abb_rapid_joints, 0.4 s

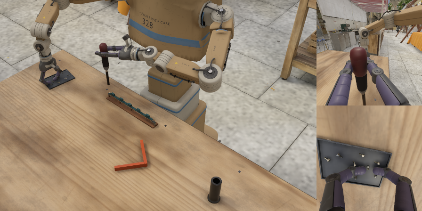R joints 93 49 -117 73 -65 8 123, 426 -454 1, 0 0 -100, 99 -14 0, 14, tips 0 -15 130, 0 15 130. L joints 68 22 -83 116 -10 -13 161, 338 -136 271, 14 -98 -11, -99 -14 3, 18, tips 0 -6 151, 0 -40 157. Torso joints 443. Base. Camera 1352 844 1178, -61 -42 -67, -56 83 -1
T_ROB_R: MoveAbsJ [93.1,49.0,-116.7,72.6,-65.1,8.0,123.3], vmax, fine, tool0;
T_ROB_R: g_MoveTo 13.7;
T_ROB_R: Set_thumb [0.0,-15.1,129.8];
T_ROB_R: Set_index [0.0,15.2,130.2];
T_ROB_L: MoveAbsJ [67.8,22.5,-82.9,116.4,-9.6,-13.5,161.0], vmax, fine, tool0;
T_ROB_L: g_MoveTo 17.7;
T_ROB_L: Set_thumb [0.0,-5.7,151.2];
T_ROB_L: Set_index [0.0,-39.9,156.7];
Set_torso [443.2];
Set_base [0.0,0.0,0.0];

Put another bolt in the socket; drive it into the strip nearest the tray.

T_ROB_R: MoveAbsJ [93.1,49.0,-116.7,72.7,-65.1,7.9,123.3], vmax, fine, tool0;
T_ROB_R: g_MoveTo 4.3;
T_ROB_R: Set_thumb [0.0,-10.2,129.8];
T_ROB_R: Set_index [0.0,10.2,130.2];
T_ROB_L: MoveAbsJ [67.9,22.5,-82.8,116.5,-9.7,-13.6,160.9], vmax, fine, tool0;
T_ROB_L: g_MoveTo 2.7;
T_ROB_L: Set_thumb [2.0,-56.6,110.9];
T_ROB_L: Set_index [-2.0,27.9,137.7];
